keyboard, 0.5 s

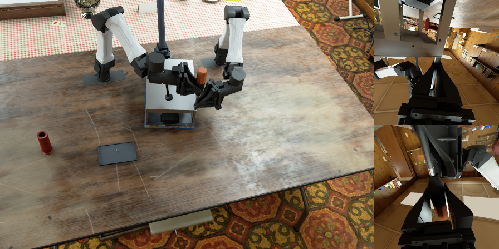R 144 1066 1043, 100 1 -2, 2 1 100, 36. L 147 1171 1044, -90 10 -41, 42 -1 -91, 10. Camera 2071, 7 78 63, 100 -9 0

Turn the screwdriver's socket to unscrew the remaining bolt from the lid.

R> x10 L> q1 x10
